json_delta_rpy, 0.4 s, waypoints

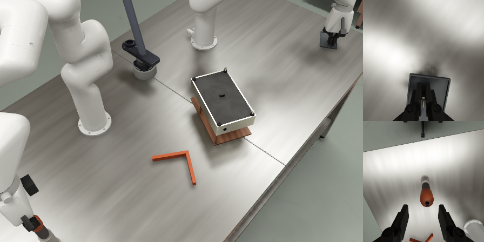R 340 -718 246, 0 0 -100, -99 16 0, 55. L 516 715 30, 9 -13 -99, -82 -57 0, 8. Camera 857 -725 1065, -41 46 -79, 74 67 0

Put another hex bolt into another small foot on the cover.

{"right": {"position": {"x": 0.1, "y": 0.1, "z": 0.0}}, "left": {"position": {"x": 2.5, "y": -9.9, "z": 30.8}, "rotation": {"roll": 0.0, "pitch": 0.0, "yaw": 0.5}, "grip": 0.00}}
